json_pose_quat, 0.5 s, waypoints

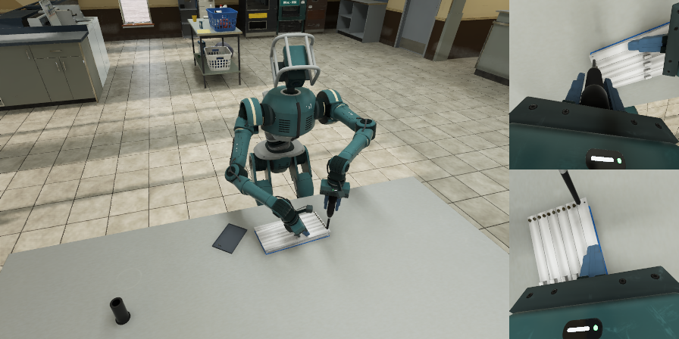R 566 -113 50, 1 58 -81, 100 0 1, 0. L 551 -4 159, 0 0 -100, -50 -87 0, 35. Base. Camera 1366 -572 999, -79 23 -57, 28 96 0
{"right": {"position": [0.566, -0.113, 0.050], "rotation": [0.214, -0.672, -0.674, -0.219], "gripper": 0.000}, "left": {"position": [0.551, -0.004, 0.159], "rotation": [0.002, -0.966, 0.257, -0.001], "gripper": 0.035}, "base": [0.000, 0.000, 0.000]}

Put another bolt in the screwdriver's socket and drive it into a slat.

{"left": {"position": [0.550, -0.003, 0.151], "rotation": [0.002, -0.966, 0.257, 0.000], "gripper": 0.000}}
